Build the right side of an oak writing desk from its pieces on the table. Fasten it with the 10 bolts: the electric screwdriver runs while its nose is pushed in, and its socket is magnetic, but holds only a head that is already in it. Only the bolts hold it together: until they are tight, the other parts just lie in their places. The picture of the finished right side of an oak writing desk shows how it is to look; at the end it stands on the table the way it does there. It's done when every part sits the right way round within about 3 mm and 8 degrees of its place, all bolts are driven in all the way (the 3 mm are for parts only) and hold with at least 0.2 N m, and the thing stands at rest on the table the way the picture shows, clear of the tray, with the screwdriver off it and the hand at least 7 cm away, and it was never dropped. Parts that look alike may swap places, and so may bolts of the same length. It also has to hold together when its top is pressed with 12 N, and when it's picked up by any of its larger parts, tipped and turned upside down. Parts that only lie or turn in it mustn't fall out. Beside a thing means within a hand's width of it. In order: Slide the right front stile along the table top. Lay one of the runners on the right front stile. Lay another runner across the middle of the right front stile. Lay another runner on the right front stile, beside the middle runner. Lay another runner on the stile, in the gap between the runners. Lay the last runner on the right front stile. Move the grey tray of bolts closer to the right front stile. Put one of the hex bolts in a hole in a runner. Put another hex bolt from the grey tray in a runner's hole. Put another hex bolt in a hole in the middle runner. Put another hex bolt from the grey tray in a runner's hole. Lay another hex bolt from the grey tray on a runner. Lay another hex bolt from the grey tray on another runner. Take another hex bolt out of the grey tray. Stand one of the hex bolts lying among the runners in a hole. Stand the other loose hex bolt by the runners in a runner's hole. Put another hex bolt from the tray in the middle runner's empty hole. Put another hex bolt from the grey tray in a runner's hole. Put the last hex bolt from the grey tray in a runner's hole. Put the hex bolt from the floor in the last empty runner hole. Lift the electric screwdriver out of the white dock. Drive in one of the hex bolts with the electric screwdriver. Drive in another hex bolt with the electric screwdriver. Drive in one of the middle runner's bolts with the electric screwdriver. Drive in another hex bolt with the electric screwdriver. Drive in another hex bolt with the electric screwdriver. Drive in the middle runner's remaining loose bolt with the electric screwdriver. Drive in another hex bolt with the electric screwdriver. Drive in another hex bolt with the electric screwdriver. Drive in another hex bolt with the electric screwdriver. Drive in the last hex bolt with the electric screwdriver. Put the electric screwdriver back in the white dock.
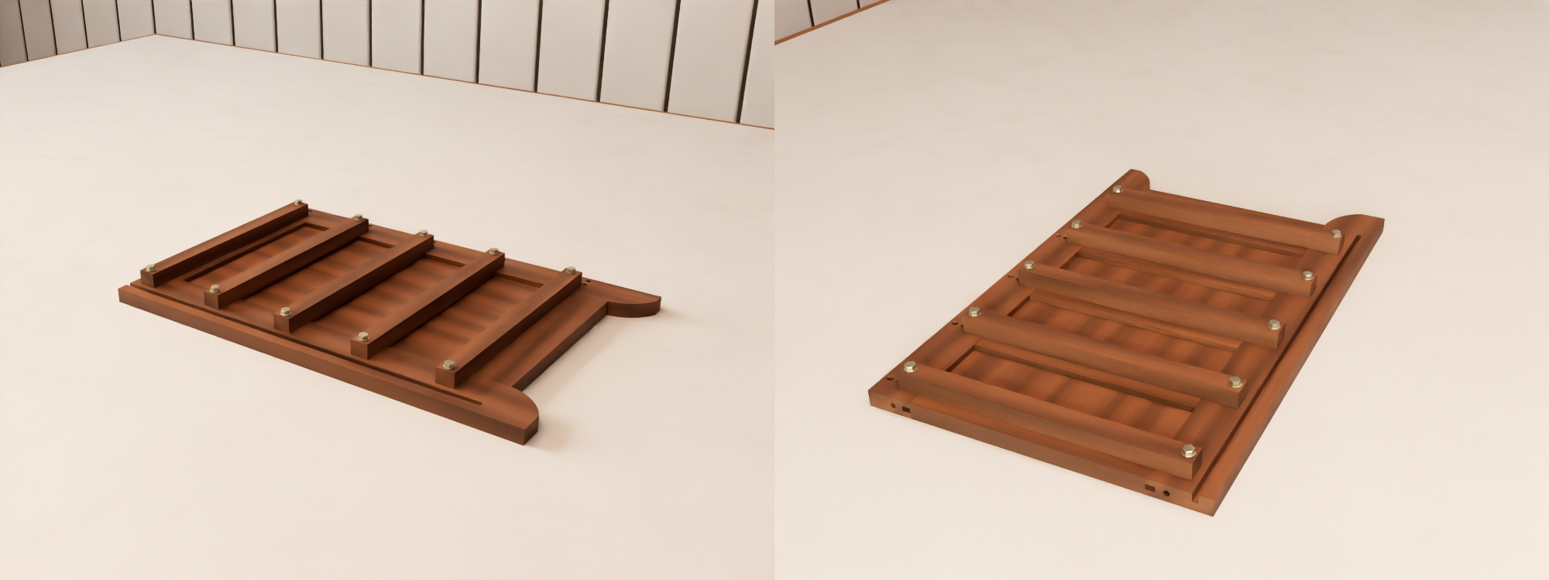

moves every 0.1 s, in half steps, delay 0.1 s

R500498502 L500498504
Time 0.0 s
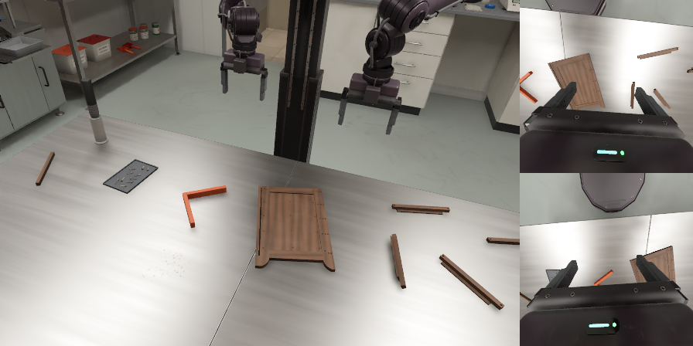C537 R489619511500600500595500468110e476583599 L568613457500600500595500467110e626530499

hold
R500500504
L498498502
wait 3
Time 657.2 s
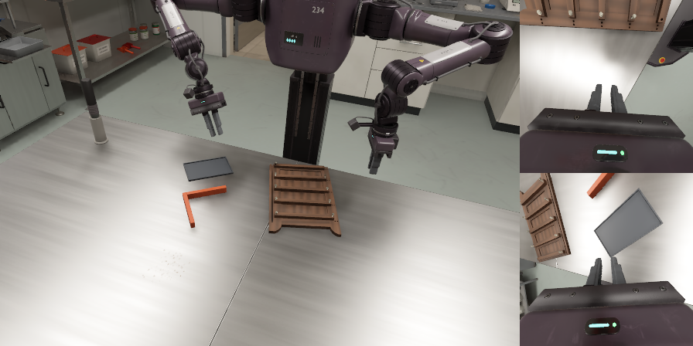C537 R465656514529590468410537522016e414571600 L587657471500600500507500600016e651568499

R404488528544556520500
R416488524538550521500
R435488518528540518500e494494453
R456490513519526512500 Le498504498
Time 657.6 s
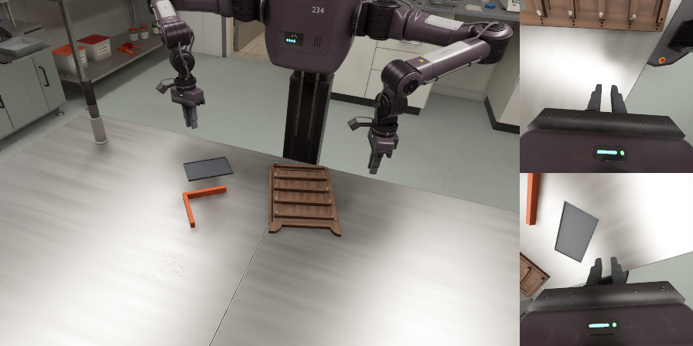C537 R444653520507599491425511565016e413571593 L587657471500600500507500600016e651568499

R475494509511514507500e497496473
R489496505505506505500
hold
hold
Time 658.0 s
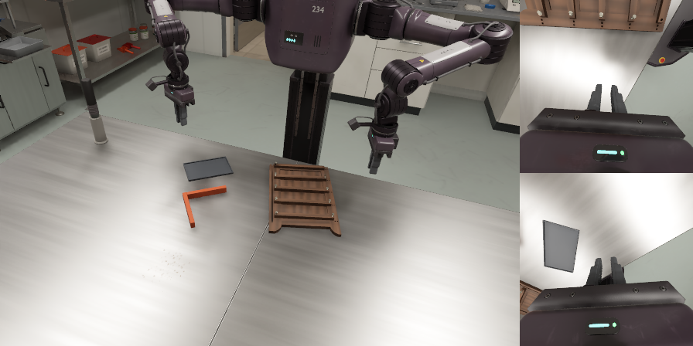C537 R437651522500600500434500575016e412569589 L587656471500600500507500600016e652567499

hold
hold
hold
B498501500
B491504500
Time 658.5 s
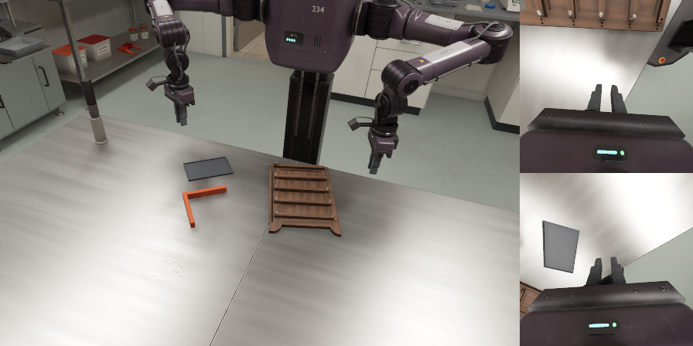C537 R437651522499600500434499575016e412569588 L587657471500600500507500600016e652568499

B481509500
R505496507 B470513500
B460517500
B452521500
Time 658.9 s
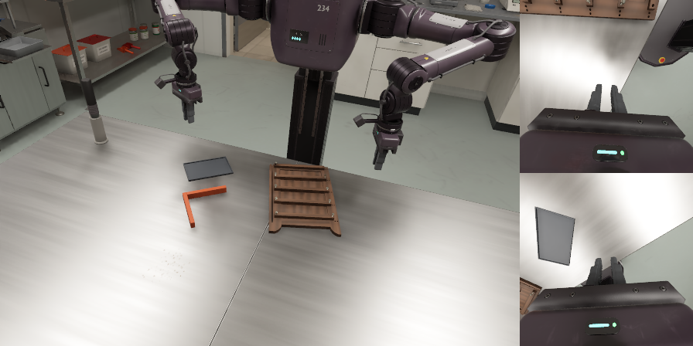C537 R444652529499600501434499575016e418569595 L594657479500600500507500600016e658568506

B447524500
B443525500
B441525500
B441525500
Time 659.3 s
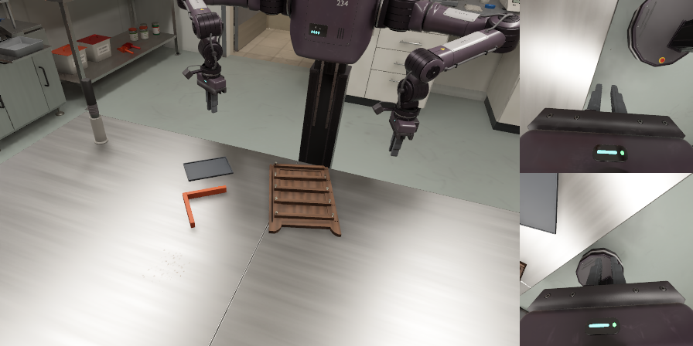C537 R462651549499600500434499575016e435569613 L612657499500600500507500600016e674568524

B444525500
B448523500
B455520500
B462517500
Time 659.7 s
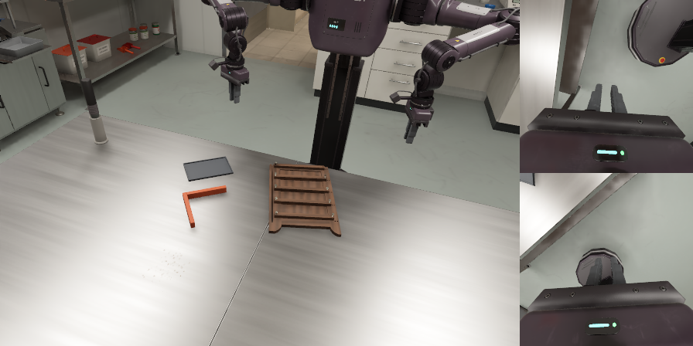C537 R480651569499600500434499575016e453570633 L630657518500600500507500600016e693568544

B472513500
B482508500
B492503500
hold
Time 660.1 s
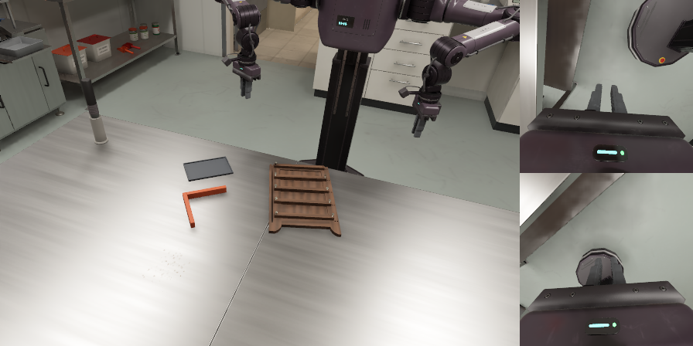C537 R489651577499600500434499575016e463570643 L639657527500600500507500600016e702568554

hold
hold
hold
hold
